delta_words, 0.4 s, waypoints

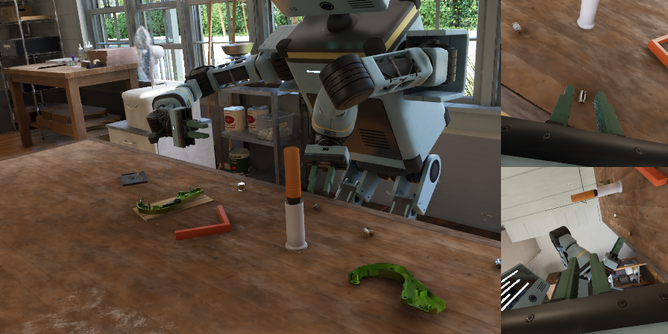R -155 315 1379, 71 0 -71, 0 100 0, 17. L 143 453 1226, -33 64 -70, -91 0 42, 31. Base. Camera 1264, -2 30 95, 100 7 0

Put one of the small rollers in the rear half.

R right 0 tipaway 0 L left 2 down 14 near 4 tipaway 0 close 8
